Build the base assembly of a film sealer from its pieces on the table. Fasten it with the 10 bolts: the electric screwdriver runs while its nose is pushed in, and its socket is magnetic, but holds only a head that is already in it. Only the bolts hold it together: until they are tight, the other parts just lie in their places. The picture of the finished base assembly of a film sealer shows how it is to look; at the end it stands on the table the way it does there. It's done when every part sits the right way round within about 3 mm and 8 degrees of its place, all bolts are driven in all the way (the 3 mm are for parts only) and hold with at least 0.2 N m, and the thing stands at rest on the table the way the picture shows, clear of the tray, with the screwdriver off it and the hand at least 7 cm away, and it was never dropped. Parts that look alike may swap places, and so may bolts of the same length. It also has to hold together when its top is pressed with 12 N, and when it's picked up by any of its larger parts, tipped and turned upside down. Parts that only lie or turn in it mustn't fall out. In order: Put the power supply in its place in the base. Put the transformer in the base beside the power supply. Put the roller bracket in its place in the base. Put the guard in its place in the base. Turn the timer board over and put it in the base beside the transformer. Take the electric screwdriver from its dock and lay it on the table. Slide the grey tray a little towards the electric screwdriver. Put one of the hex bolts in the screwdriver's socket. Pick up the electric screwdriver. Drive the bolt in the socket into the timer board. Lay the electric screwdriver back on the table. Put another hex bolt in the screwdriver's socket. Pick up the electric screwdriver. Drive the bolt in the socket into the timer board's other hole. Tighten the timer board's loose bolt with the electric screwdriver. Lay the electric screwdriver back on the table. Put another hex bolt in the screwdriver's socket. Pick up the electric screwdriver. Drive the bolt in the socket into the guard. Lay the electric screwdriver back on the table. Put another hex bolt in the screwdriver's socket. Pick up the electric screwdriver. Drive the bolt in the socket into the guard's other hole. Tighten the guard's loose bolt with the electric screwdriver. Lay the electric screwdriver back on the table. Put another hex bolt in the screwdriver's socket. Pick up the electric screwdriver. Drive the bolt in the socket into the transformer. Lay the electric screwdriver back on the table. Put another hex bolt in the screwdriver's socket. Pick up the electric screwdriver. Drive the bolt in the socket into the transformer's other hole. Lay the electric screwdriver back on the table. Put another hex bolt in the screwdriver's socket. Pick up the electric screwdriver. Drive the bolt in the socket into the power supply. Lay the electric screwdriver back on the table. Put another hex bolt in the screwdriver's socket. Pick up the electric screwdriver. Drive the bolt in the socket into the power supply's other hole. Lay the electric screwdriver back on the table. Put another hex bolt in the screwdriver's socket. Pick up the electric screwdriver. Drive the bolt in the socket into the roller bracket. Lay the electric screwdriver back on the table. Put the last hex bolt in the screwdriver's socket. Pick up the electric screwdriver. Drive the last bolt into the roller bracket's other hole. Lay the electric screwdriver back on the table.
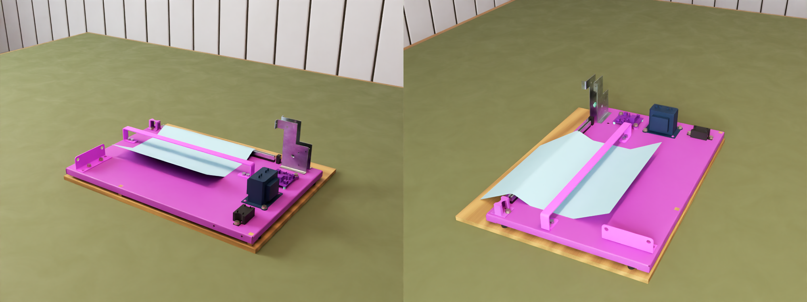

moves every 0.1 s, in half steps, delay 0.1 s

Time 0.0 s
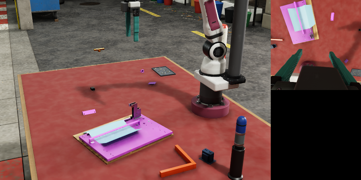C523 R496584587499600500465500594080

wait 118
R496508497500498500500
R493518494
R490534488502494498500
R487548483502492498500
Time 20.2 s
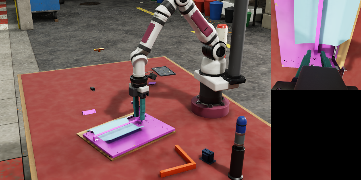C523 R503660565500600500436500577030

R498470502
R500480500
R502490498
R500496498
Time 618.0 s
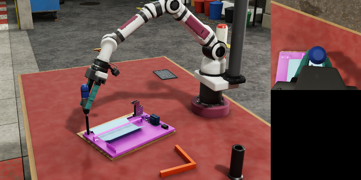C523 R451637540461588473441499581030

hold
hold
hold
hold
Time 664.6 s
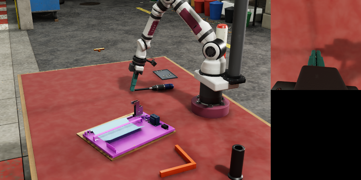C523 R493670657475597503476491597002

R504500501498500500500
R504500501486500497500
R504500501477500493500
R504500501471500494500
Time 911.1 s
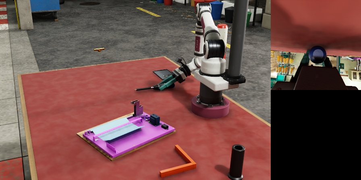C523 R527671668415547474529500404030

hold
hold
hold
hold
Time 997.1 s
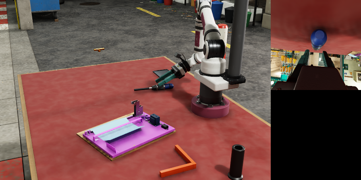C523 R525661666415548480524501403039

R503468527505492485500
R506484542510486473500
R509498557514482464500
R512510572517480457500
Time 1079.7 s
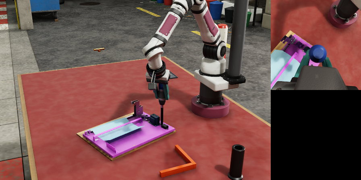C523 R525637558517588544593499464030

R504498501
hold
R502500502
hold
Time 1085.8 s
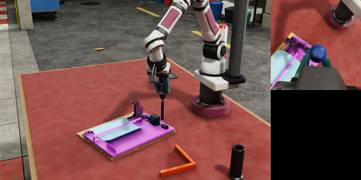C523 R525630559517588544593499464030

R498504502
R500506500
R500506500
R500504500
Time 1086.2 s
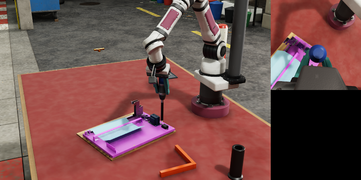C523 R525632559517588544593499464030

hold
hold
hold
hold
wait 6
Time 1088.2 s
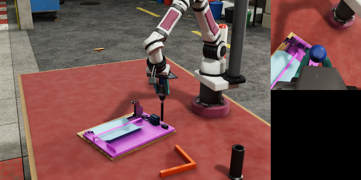C523 R525632559517588544593499464030

hold
hold
hold
hold
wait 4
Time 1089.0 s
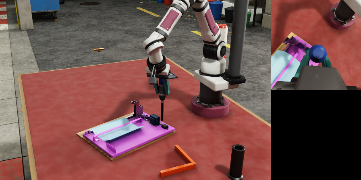C523 R525632559517588544593499464030

hold
hold
hold
hold
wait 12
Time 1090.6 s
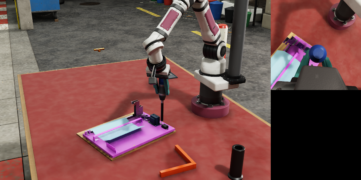C523 R525632559517588544593499464030

hold
hold
hold
hold
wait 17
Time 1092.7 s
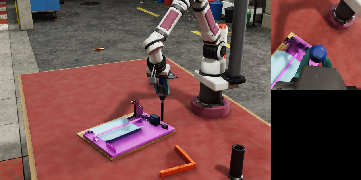C523 R525632559517588544593499464030

hold
R498502500
R498508500
R500510498
R502510498
R500510498
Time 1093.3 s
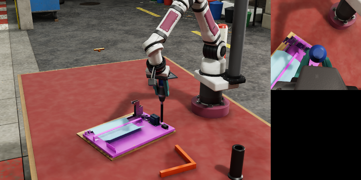C523 R525634559517588544593499464030

hold
R500502500
hold
hold
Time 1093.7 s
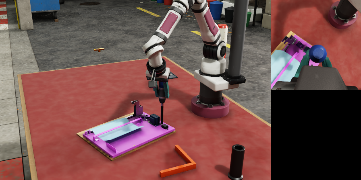C523 R525635559517588544593499464030

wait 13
R502500498
hold
hold
hold
hold
hold
hold
hold
hold
hold
hold
hold
R500500500
R500502500
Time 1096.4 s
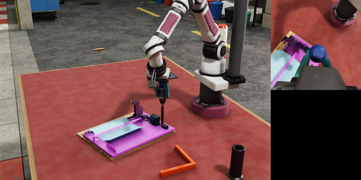C523 R525635559517588544593499464030

R500504500
R500506500
hold
hold
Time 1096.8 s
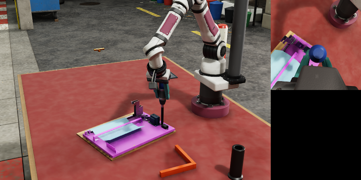C523 R525637559517588544593499464030

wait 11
R498500500
R496500499
R496502499
R498502502
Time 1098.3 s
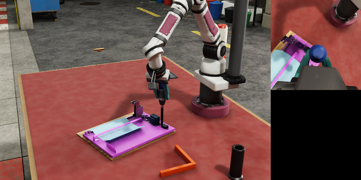C523 R525637559518588544593499464030

R500502502
R500504502500500502500
R500506500
hold
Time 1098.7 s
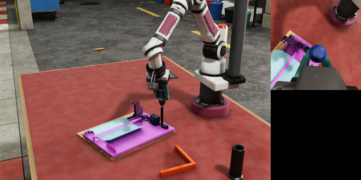C523 R525637559518588544593499464030

hold
hold
hold
hold
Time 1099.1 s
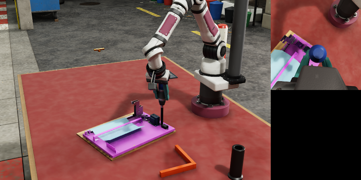C523 R525637559518588544593499464030

hold
hold
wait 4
R502504500
hold
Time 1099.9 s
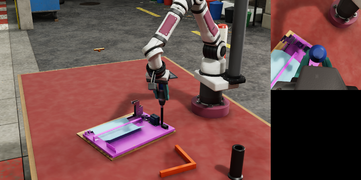C523 R525637558517588544593499464030

R502502498
R502502498
R502502498
R502504498
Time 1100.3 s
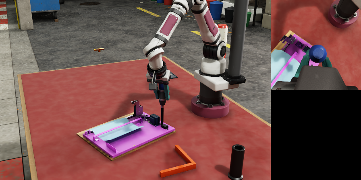C523 R525637558517588544593500464030

R504504499
R504504501
hold
R502504502
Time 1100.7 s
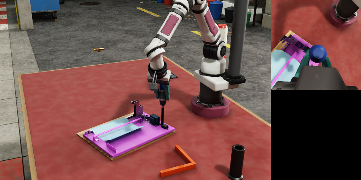C523 R526637558517588544593500464030

R499504504
hold
R498502502
R498502502
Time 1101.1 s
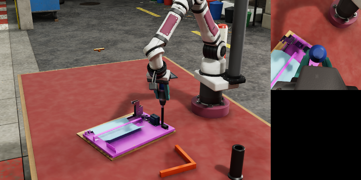C523 R525637559518588544593499464030

hold
hold
R498502502
hold
R500504500
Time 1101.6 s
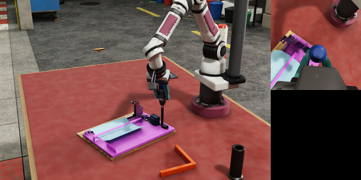C523 R525637559518588543593498464030

R502504498
hold
R502502498
hold
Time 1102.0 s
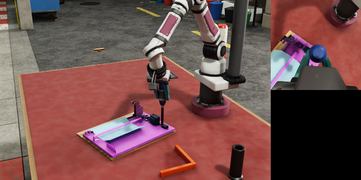C523 R525637559517588544593500464030

hold
R500502500
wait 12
R502500498
R502496498
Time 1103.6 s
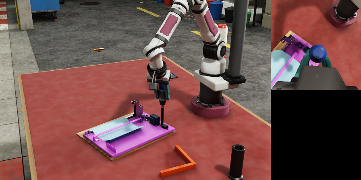C523 R526637558517588544593500464030

R502498498
R502500498
hold
hold
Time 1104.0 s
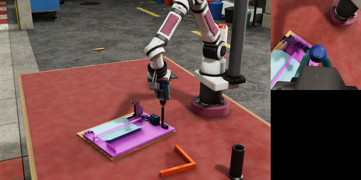C523 R526637558517588544593500464030

R500502500
hold
hold
R502502498
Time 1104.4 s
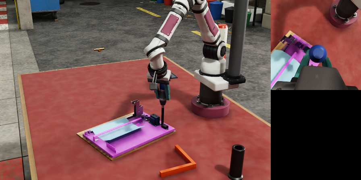C523 R526637558517588544593500464030

hold
hold
hold
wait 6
R500502502
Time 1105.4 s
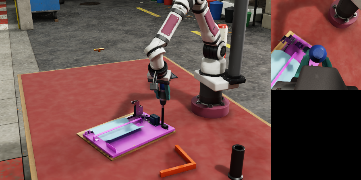C523 R526637558516588545593501464030

hold
R500502502
R498502502
hold
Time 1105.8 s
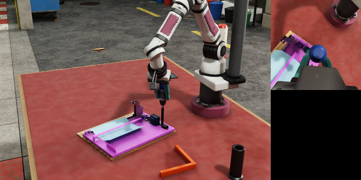C523 R525637559517588544593499464030

R498502502
R498504502
hold
R498502500
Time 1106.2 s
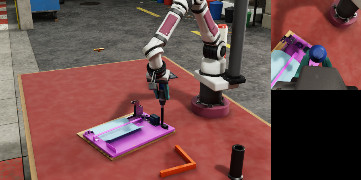C523 R525637559518588543593499464030

hold
hold
hold
R500502498
hold
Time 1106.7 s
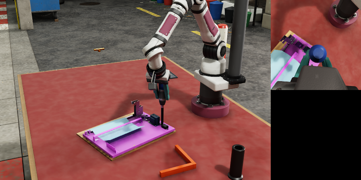C523 R525637558518588544593499464030

R502502498
hold
R502504498
R502504500
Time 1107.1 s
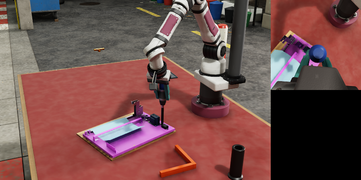C523 R526637558517588544593500464030

hold
R500502500
R498502500
hold
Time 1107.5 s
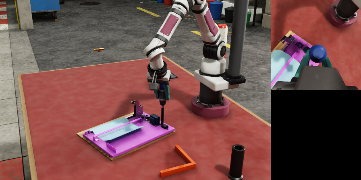C523 R526637558517588544593500464030

R498502502
hold
hold
R502502500
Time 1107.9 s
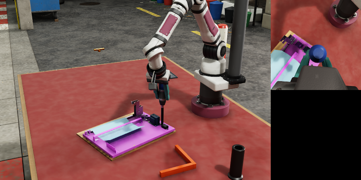C523 R525637559518588544593499464030

hold
hold
R500502500
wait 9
R500504500
hold
R498504500
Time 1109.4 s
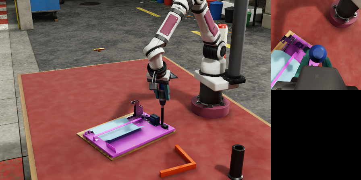C523 R526637559517588544593500464030

R498506500
hold
R500504500
R500504500
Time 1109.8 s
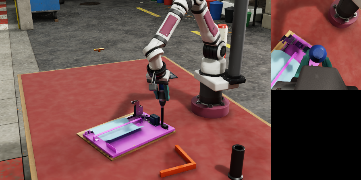C523 R525638558517588544593499464030

R500506500
hold
hold
R500506500
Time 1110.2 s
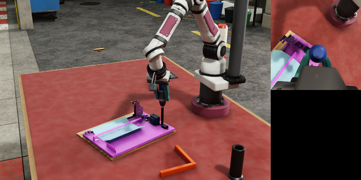C523 R525638558517588544593499464030

hold
hold
hold
hold
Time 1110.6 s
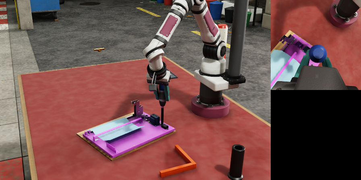C523 R525638558517588544593500464030

R500506500
hold
R500506500
hold
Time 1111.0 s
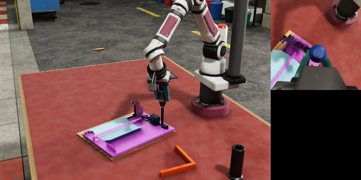C523 R525638558517588544593500464030

R500506500
hold
R500506502
hold
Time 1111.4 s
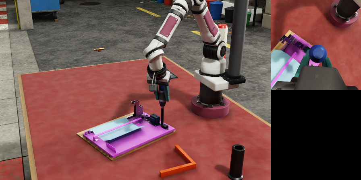C523 R525638558517588544593499464030

R500506500
hold
R500506500
hold
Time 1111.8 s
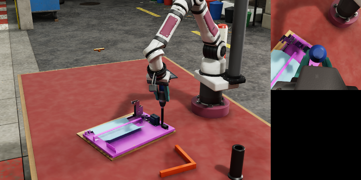C523 R525638558517588544593499464030

hold
R500508500
R500506500
hold
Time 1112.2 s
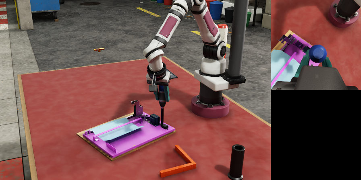C523 R525639558517588544593499464030

hold
hold
R500506500
hold
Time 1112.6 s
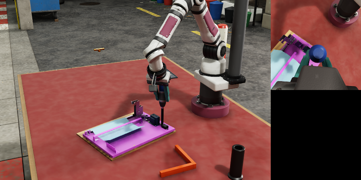C523 R525639558517588544593499464030

R500506500
hold
hold
R500508500
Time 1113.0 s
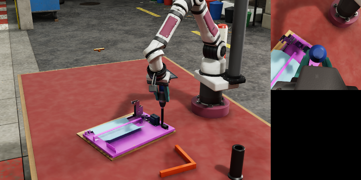C523 R525639558517588544593499464030

hold
hold
R500506502
hold
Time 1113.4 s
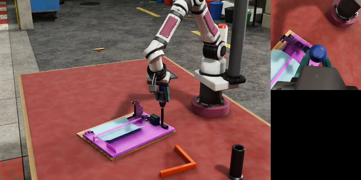C523 R525639558517588544593499465030

hold
R500506500
hold
hold
hold
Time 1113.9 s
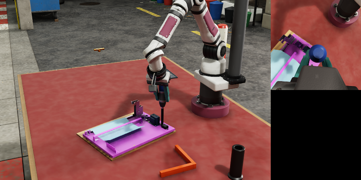C523 R525639558518588544593499464030

hold
hold
hold
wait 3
R500502500500496502500
